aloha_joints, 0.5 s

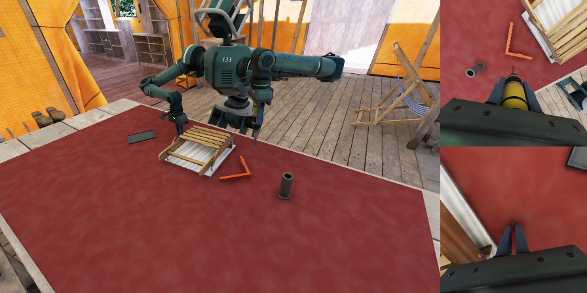R joints 61 39 -81 122 -114 93 85, 340 -114 25, 0 0 -100, -8 -100 0, 9. L joints 132 75 -114 115 -74 101 -7, 369 355 257, 0 0 -100, -71 -70 0, 34. Torso joints 329. Base. Camera 992 627 598, -67 -48 -57, -57 82 -2
[2.300, 1.313, -1.987, 1.998, -1.289, 1.769, -0.119, 0.31, 1.057, 0.675, -1.410, 2.129, -1.998, 1.626, 1.483, 0.08, 0.329, 0.000, 0.000, 0.000]

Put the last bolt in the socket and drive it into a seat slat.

[2.301, 1.312, -1.986, 1.998, -1.288, 1.770, -0.118, 0.00, 1.034, 0.672, -1.425, 2.109, -2.030, 1.604, 1.489, 0.09, 0.329, 0.000, 0.000, 0.000]
